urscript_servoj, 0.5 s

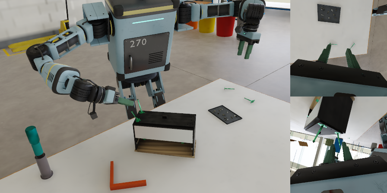R joints 83 65 -80 96 -40 57 66, 467 -235 203, 1 86 -50, -88 -23 -42, 22. L joints 108 77 -83 112 -80 94 -58, 401 397 278, -5 -12 -99, -100 6 4, 46. Torso joints 468. Base. Camera 1337 -457 716, -83 28 -48, 36 93 -7
servoj([1.4501, 1.1401, -1.4033, 1.6695, -0.6977, 0.9885, 1.1480]) # right
rq_move(204) # right
servoj([1.8803, 1.3512, -1.4426, 1.9501, -1.4011, 1.6462, -1.0118]) # left
rq_move(149) # left
set_torso([0.468])
set_base([0.000, 0.000, 0.0000])

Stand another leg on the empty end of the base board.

servoj([1.6377, 1.4468, -1.5112, 1.6448, -1.1507, 1.4698, -1.6071]) # left
rq_move(185) # left
